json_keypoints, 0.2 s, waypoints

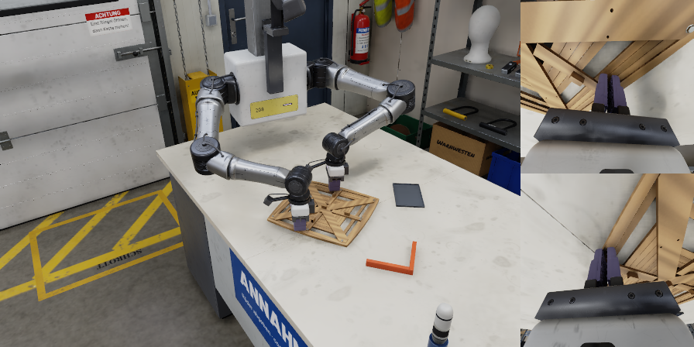R 612 -123 27, 0 0 -100, -95 32 0, 5. L 447 90 27, 0 0 -100, -95 32 0, 5. Base. Camera 1651 -568 896, -82 26 -51, 33 94 -6
{"right": {"points": [612.4, -123.3, 147.4, 624.0, -126.9, 27.4, 599.9, -118.8, 27.5]}, "left": {"points": [447.5, 90.3, 146.9, 435.4, 93.9, 27.0, 459.0, 85.8, 26.9]}, "base": [0.0, 0.0, 0.000]}

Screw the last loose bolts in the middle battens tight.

{"right": {"points": [605.1, -119.2, 147.2, 613.9, -128.1, 27.2, 596.1, -109.2, 27.3]}, "left": {"points": [440.7, 94.3, 146.9, 431.4, 103.6, 26.9, 449.2, 84.6, 26.9]}}
